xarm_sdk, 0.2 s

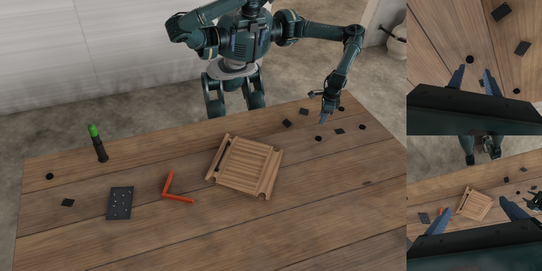R 326 -133 1217, 0 0 -100, 0 100 0, 110. L 502 208 887, 0 0 -100, -83 56 0, 42. Base. Camera 1299 -617 1847, -65 21 -73, 30 95 0
right.set_servo_cartesian([326.1, -133.0, 1217.0, -179.9, -0.2, 180.0])
right.set_gripper_position(850)
left.set_servo_cartesian([502.3, 208.0, 886.8, 179.8, -0.1, -123.9])
left.set_gripper_position(328)
base.move(0.0, 0.0, 0.0)

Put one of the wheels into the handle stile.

right.set_servo_cartesian([326.2, -133.0, 1216.9, -179.9, -0.3, 180.0])
left.set_servo_cartesian([513.2, 213.0, 844.8, 179.8, -0.1, -115.9])
base.move(-0.1, -0.1, 0.0)
